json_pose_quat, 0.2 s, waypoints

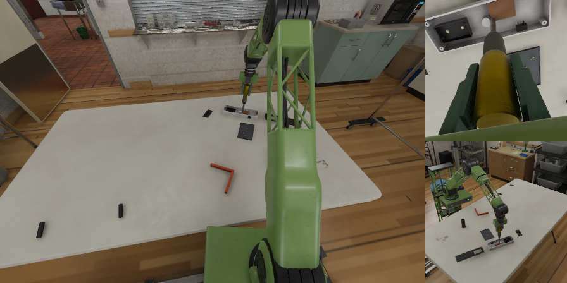R 964 12 168, -13 3 -99, -23 -97 0, 35. Base. Head 2 48. Camera 19 197 747, 67 2 -74, 3 -100 0
{"arm": {"position": [0.964, 0.012, 0.168], "rotation": [0.009, -0.991, 0.116, 0.066], "gripper": 0.035}, "base": [0.000, 0.000, 0.000], "head": [0.034, 0.836]}

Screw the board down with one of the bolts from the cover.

{"arm": {"position": [0.963, 0.012, 0.165], "rotation": [0.012, -0.991, 0.115, 0.067], "gripper": 0.000}}
